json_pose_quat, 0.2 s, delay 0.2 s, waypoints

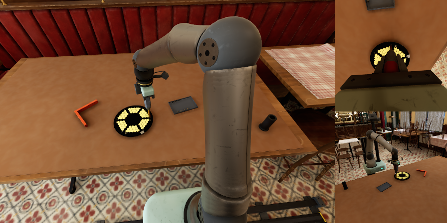R 510 182 126, -1 4 -100, -97 -24 0, 30. Base. Camera 9 141 652, 63 -7 -77, -12 -99 0
{"arm": {"position": [0.510, 0.182, 0.126], "rotation": [0.016, -0.787, 0.617, 0.017], "gripper": 0.030}, "base": [0.000, 0.000, 0.000]}

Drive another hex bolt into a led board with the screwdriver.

{"arm": {"position": [0.510, 0.182, 0.128], "rotation": [0.016, -0.788, 0.615, 0.018], "gripper": 0.000}, "base": [0.000, -0.001, 0.000]}
